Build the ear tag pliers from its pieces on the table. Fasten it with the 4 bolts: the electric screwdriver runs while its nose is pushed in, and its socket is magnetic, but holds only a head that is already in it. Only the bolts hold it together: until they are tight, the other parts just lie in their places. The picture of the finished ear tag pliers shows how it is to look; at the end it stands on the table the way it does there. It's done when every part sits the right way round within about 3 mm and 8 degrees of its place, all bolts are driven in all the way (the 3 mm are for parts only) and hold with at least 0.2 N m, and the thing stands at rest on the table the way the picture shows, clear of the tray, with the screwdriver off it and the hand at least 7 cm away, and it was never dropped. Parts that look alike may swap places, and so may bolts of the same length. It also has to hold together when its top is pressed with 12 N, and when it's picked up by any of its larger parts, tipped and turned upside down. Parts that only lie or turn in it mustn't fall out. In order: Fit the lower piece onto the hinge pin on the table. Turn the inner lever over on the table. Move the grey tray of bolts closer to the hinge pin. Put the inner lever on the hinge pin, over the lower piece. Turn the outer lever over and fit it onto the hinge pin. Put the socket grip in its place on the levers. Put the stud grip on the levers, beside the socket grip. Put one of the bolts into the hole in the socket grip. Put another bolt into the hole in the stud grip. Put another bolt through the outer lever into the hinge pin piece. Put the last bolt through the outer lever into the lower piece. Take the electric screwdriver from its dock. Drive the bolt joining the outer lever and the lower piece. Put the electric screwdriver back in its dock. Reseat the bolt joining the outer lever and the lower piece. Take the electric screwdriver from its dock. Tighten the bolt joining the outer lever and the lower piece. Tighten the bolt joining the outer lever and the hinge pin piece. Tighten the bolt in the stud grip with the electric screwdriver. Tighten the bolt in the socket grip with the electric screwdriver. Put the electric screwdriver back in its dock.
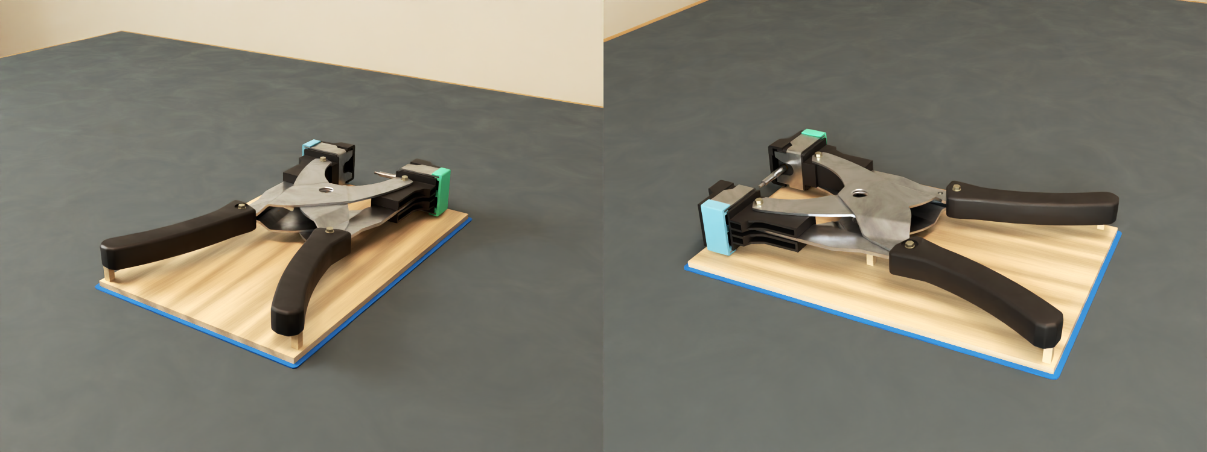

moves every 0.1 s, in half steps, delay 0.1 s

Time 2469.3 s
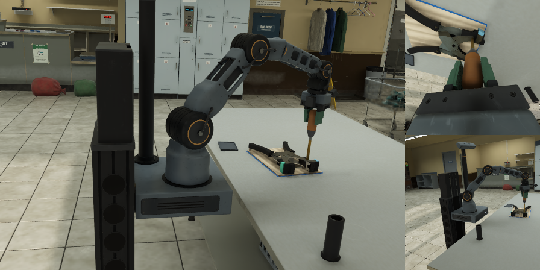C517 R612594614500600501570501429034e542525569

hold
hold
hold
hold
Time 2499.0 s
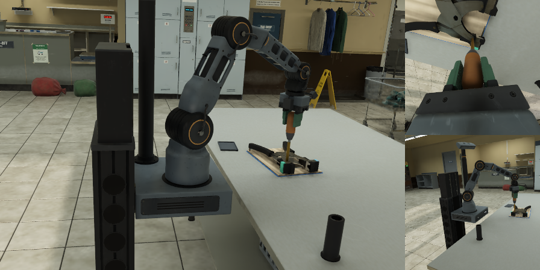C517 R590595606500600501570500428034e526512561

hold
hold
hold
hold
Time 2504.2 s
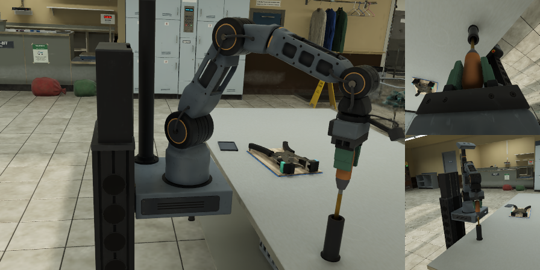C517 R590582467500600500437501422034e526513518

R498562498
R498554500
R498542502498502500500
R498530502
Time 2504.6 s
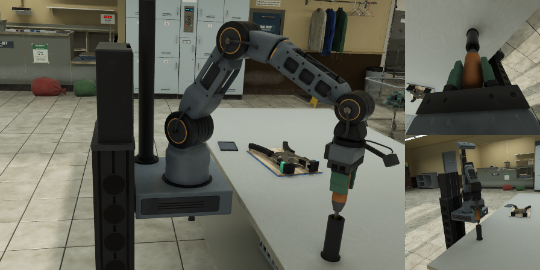C517 R590596467500600500438501422034e529515516

R500518502500500500500
R502512500
hold
R500502500
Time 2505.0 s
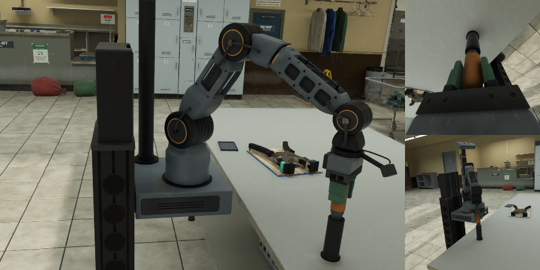C517 R590602467500600500437500422034e530516515

hold
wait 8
R498500502500500500518
hold
hold
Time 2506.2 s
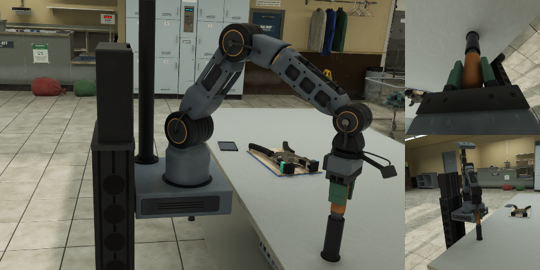C517 R590603467501600499437500422034e530516515

R500500500502500502500
R500500500
hold
hold
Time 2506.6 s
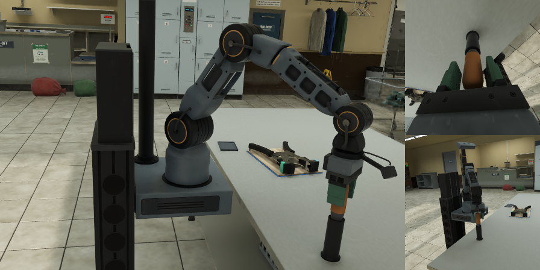C517 R590603467500600500437500422052e531517515

R500488500
R500474500
R502456500
R502442498
R504434499
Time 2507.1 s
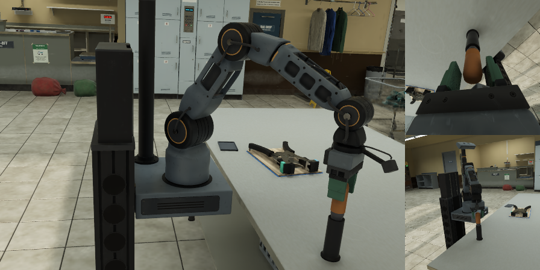C517 R590598467500600500437500422052e529516516

R502432500
R502442500
R500458498
R500476498
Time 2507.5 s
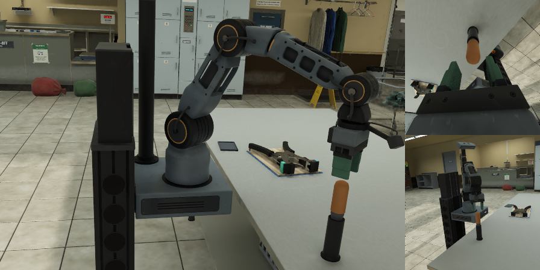C517 R590584467500600500437500422052e527514518

hold
hold
hold
hold
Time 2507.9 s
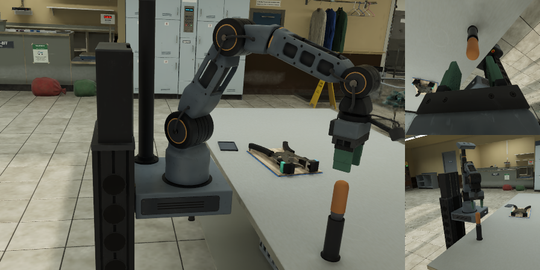C517 R590581466500600500437500422052e526513518

hold
hold
hold
hold
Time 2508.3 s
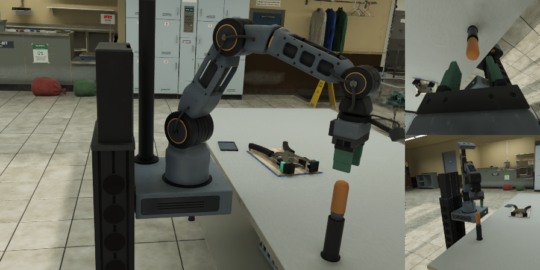C517 R590581466500600500437500422052e526513518

hold
hold
hold
hold
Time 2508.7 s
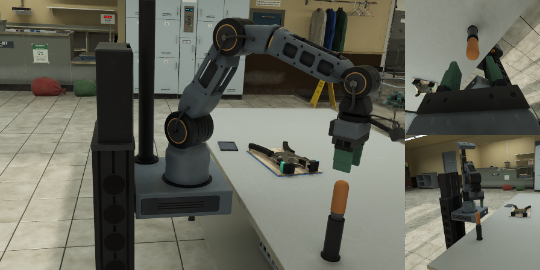C517 R590581467500600500437500422052e526513518

done
